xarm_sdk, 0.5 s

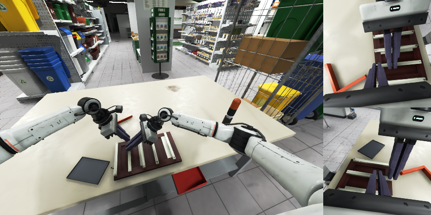R 495 51 38, -1 75 -66, 100 1 0, 7. L 547 56 44, 3 -36 -93, -100 -3 -2, 6. Base. Head -16 38. Camera 152 -24 531, 76 -22 -61, -27 -96 0
right.set_servo_cartesian([494.8, 50.9, 37.9, 179.9, -48.6, 90.6])
right.set_gripper_position(47)
left.set_servo_cartesian([547.2, 55.8, 44.5, -178.9, -20.9, -88.8])
left.set_gripper_position(41)
base.move(0.0, 0.0, 0.0)
head.move(-15.9, 37.9)

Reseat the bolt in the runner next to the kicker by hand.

right.set_servo_cartesian([494.1, 49.3, 31.2, 180.4, -47.9, 90.3])
right.set_gripper_position(57)
left.set_servo_cartesian([548.5, 52.5, 43.3, -179.7, -8.6, -75.7])
left.set_gripper_position(0)
base.move(0.0, -0.1, 0.0)
head.move(-15.8, 37.9)
